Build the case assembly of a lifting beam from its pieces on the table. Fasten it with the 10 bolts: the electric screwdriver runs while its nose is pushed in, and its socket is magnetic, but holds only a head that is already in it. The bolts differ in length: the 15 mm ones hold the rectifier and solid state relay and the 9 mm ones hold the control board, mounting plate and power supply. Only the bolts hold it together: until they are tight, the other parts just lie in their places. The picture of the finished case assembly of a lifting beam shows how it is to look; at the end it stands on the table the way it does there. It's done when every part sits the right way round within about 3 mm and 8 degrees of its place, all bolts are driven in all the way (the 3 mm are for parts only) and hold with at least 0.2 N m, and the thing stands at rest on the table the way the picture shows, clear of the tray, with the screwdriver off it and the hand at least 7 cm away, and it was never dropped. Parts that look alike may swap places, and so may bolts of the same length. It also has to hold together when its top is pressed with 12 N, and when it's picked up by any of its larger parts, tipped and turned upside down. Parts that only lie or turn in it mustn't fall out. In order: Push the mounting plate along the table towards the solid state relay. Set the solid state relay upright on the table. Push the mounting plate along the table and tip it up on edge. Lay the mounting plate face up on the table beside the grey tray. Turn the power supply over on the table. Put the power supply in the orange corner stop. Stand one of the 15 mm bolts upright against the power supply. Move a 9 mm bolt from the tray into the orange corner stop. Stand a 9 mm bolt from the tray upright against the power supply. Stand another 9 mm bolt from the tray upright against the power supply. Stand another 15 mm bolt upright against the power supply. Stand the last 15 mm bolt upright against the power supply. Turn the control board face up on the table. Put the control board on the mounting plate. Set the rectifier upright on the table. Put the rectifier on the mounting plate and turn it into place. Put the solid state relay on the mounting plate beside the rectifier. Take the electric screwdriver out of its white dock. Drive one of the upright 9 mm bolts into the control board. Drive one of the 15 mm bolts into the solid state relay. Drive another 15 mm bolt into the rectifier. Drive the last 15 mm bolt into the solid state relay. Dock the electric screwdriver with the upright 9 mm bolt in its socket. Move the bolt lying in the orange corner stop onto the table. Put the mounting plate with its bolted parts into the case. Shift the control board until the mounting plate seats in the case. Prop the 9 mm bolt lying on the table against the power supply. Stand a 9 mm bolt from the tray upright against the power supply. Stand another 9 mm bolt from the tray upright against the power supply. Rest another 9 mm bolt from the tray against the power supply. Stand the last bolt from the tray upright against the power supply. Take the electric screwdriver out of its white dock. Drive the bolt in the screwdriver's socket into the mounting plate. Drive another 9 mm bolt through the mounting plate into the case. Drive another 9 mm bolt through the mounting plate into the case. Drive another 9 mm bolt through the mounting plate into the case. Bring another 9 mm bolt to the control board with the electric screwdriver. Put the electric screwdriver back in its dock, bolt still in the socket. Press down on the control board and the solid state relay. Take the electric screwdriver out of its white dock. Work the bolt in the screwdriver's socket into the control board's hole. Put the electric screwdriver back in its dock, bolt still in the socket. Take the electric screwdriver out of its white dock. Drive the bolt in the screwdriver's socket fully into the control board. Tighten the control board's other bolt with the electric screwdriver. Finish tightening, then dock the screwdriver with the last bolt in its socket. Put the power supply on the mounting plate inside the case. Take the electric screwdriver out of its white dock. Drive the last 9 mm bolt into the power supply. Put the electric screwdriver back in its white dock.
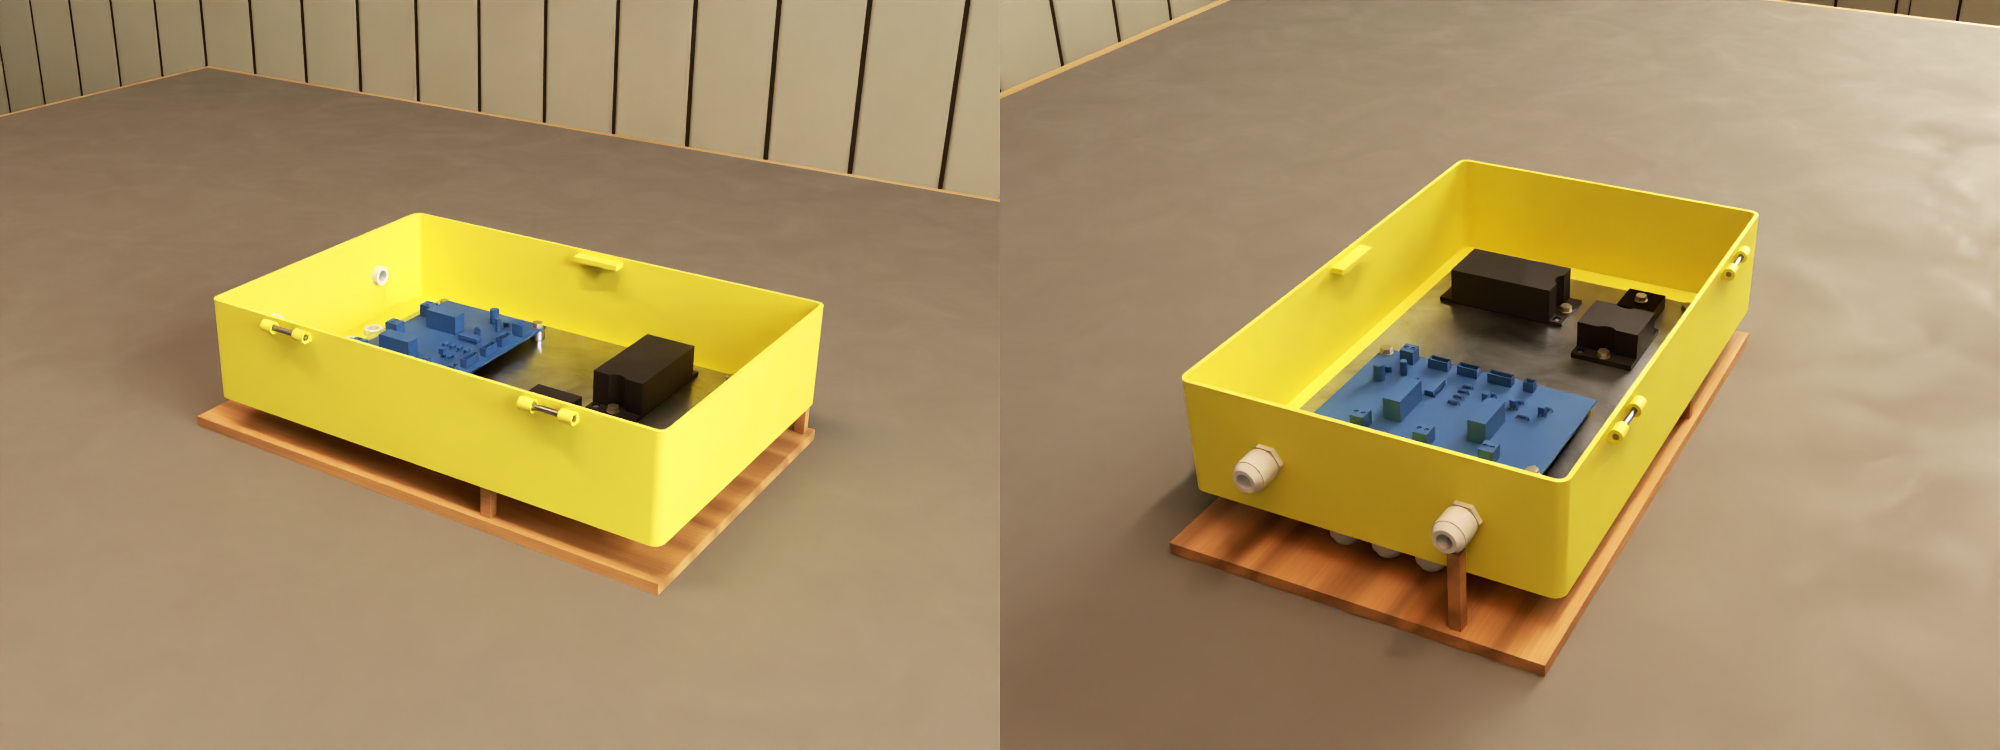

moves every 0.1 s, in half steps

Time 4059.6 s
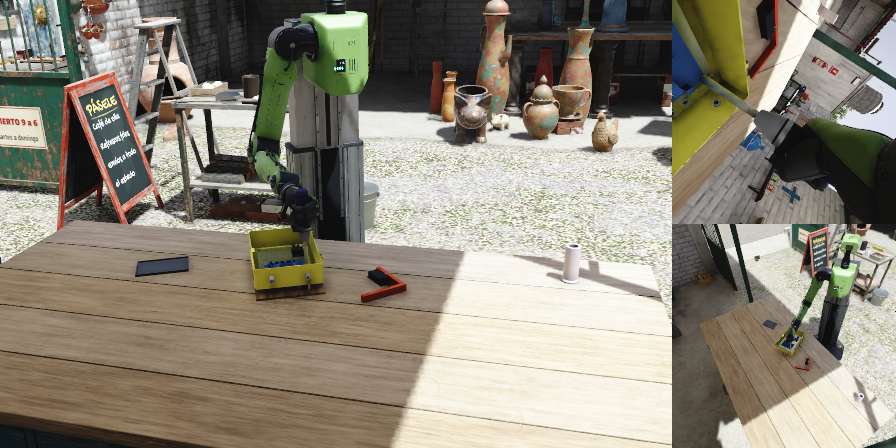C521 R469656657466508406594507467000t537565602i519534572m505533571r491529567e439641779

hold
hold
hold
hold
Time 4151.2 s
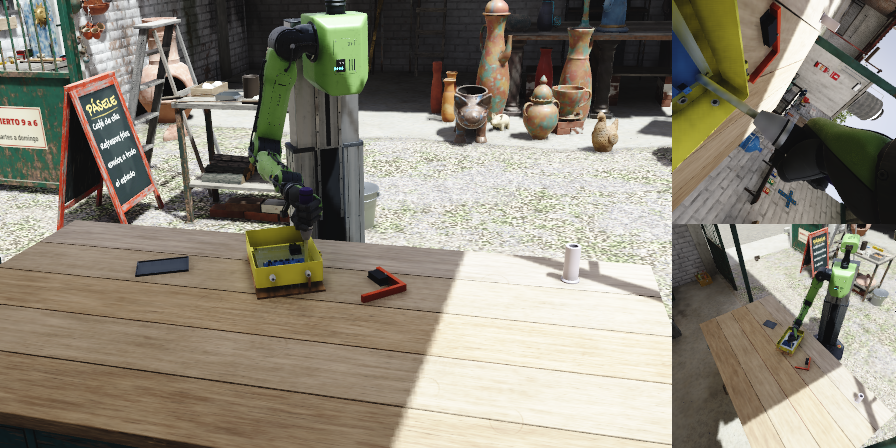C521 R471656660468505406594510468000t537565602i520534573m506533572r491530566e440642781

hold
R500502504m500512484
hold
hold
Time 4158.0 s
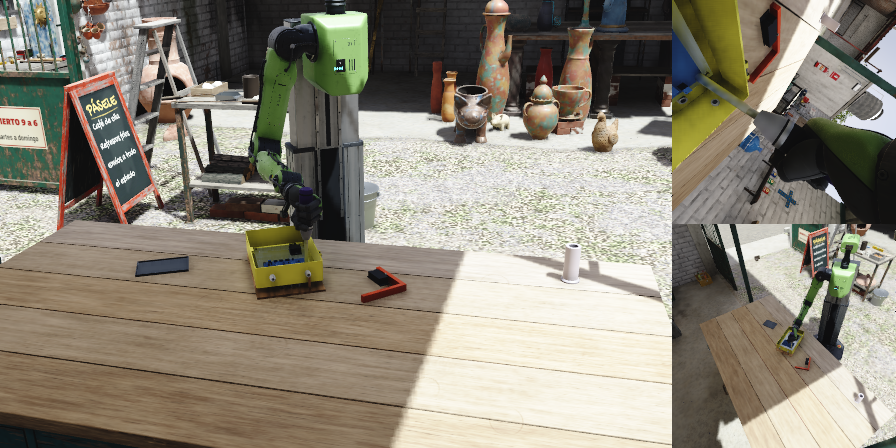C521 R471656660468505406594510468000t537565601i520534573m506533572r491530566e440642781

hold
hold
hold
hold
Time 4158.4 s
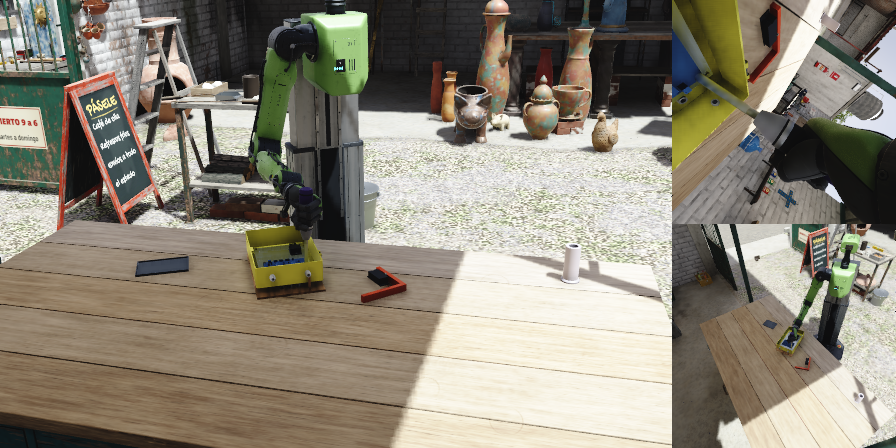C521 R471656660468505406594510468000t537565601i519534573m506533572r491530566e440642781

hold
Rm499511484
hold
hold
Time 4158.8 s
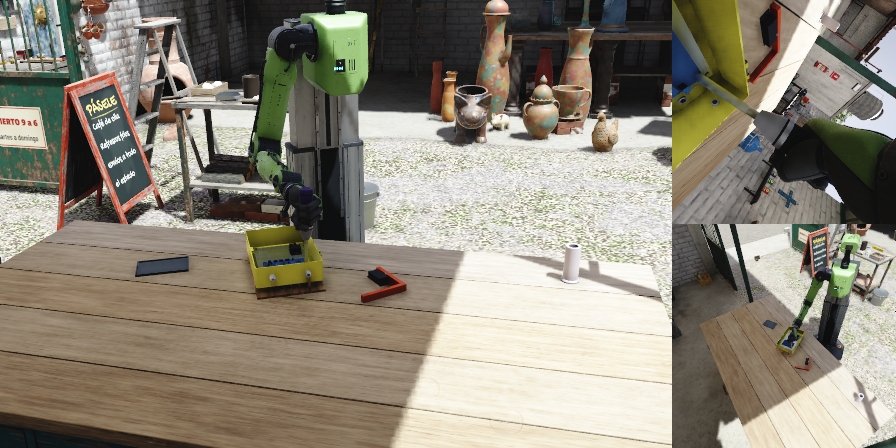C521 R471656660468505406594510468000t537565601i519534573m505533572r491530566e440642781

Rm500511484
hold
hold
hold
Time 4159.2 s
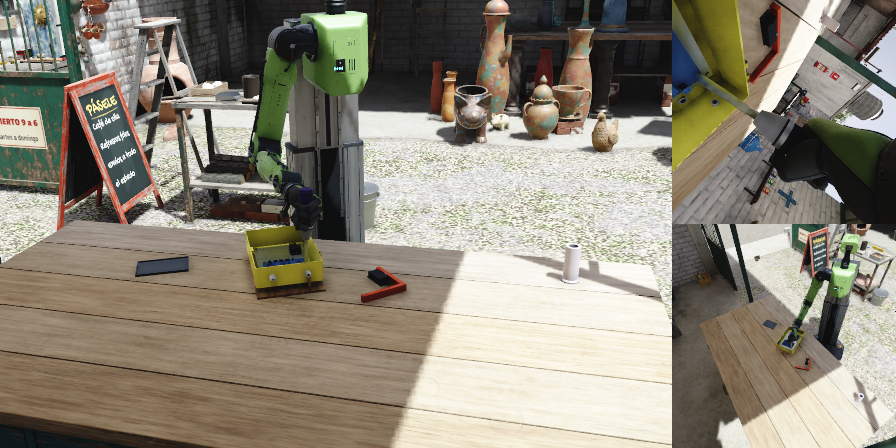C521 R471656660468505406594510468000t537565601i519534573m505533572r491530566e440642781

Rr498514488
hold
hold
hold
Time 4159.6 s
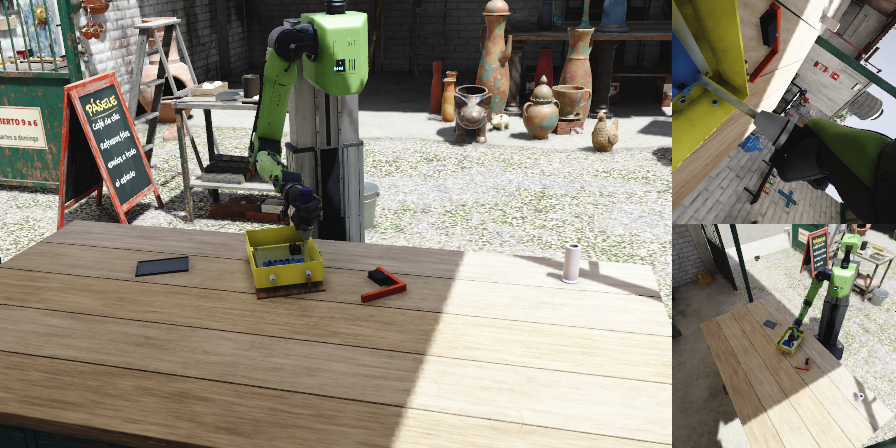C521 R471656660468505406594510468000t537565601i519534573m505533572r491530566e440642781

hold
hold
Rm501511484
hold
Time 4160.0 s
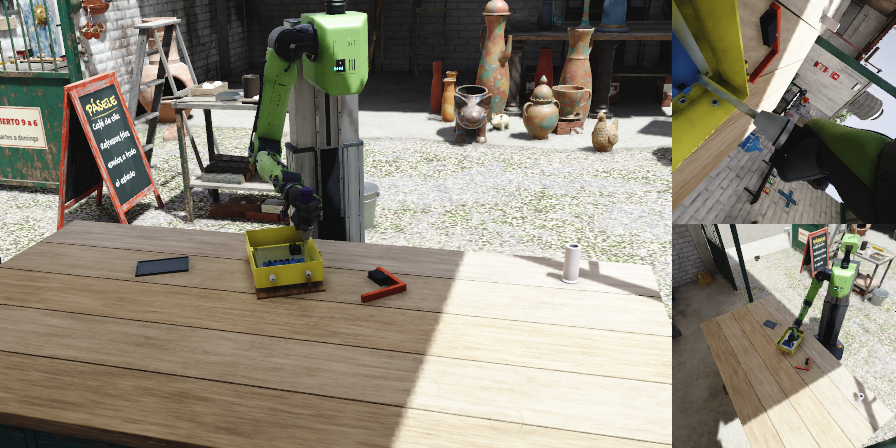C521 R471656660468505406594510468000t537565601i519534573m505533572r491530566e440642781

Rr499514489
hold
Ri503511481
hold
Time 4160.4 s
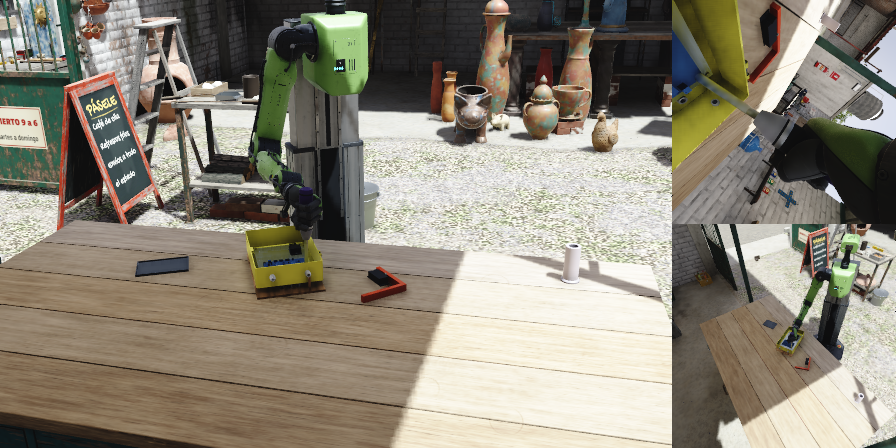C521 R471656660468505406594510468000t537565601i519534573m506533572r491530566e440642781

hold
Rm500511484
hold
hold
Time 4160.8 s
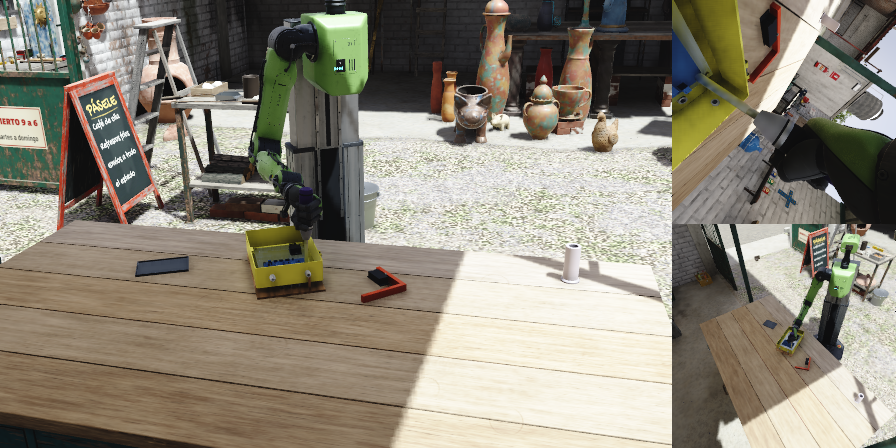C521 R471656660468505406594510468000t537565601i519534573m506533572r491530566e440642781

hold
hold
hold
hold
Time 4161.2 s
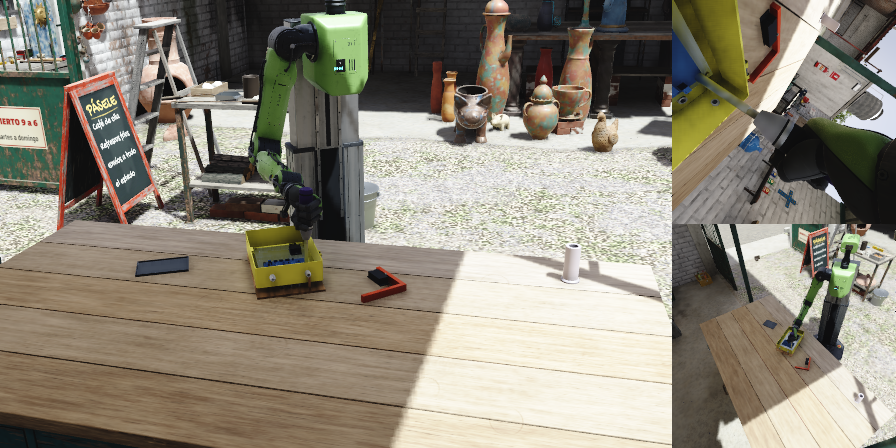C521 R471656660468505406594510468000t537565601i519534573m506533572r491530566e440642781

hold
hold
hold
hold
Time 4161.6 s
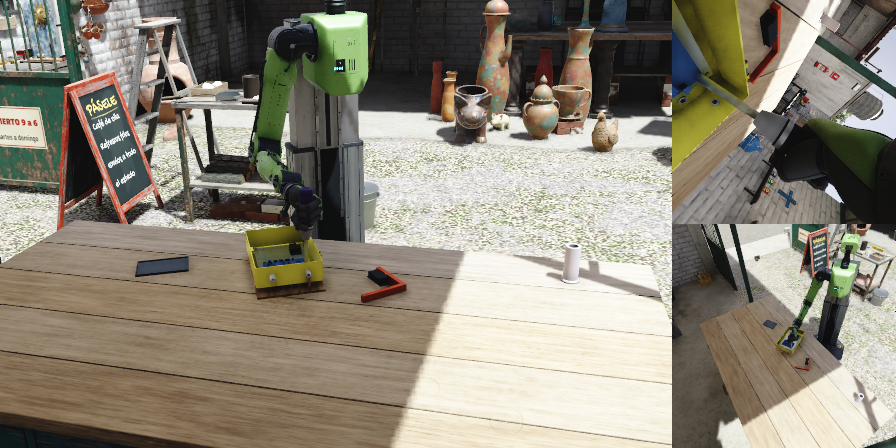C521 R471656660468505406594510468000t537565601i519534573m506533572r491530566e440642781

hold
hold
hold
hold
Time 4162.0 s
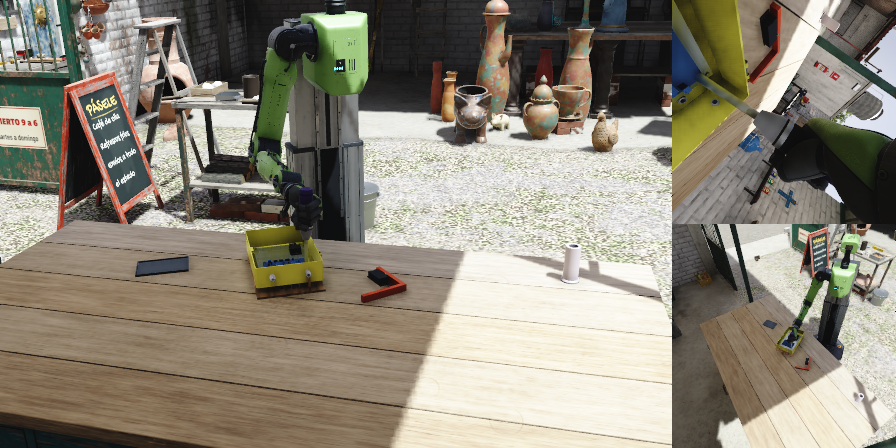C521 R471656660468505406594510468000t537565601i519534573m506533572r491530566e440642781

hold
hold
hold
hold
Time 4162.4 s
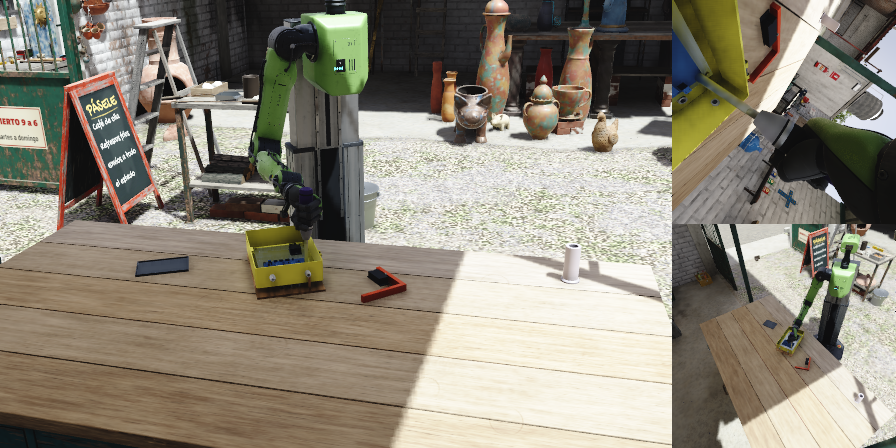C521 R471656660468505406594510468000t537565601i519534573m506533572r491530566e440642781

hold
Rm499511484
hold
hold
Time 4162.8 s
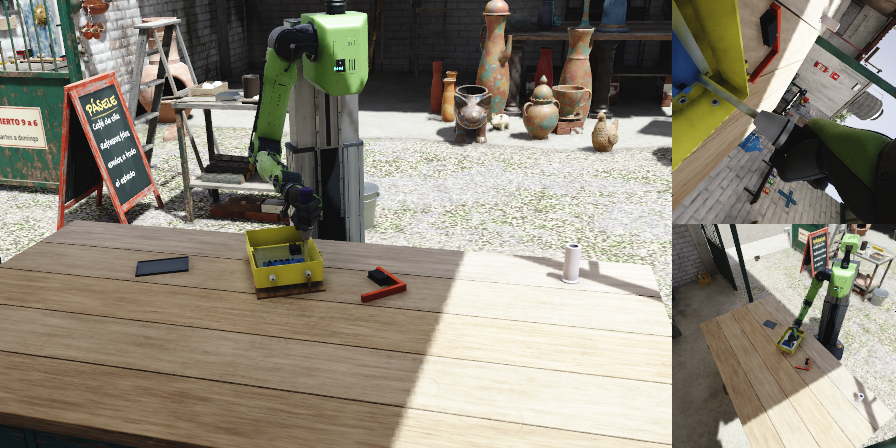C521 R471656660468505406594510468000t537565601i519534573m505533572r491530566e440642781

Rr499514488
hold
hold
Rm500511483
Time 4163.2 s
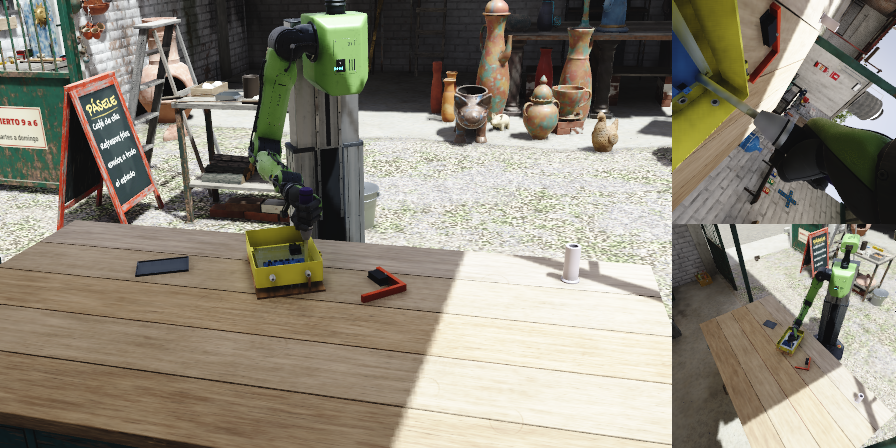C521 R471656660468505406594510468000t537565601i519534573m505533572r491530566e440642781

hold
Rr498514488
hold
Rm501511484
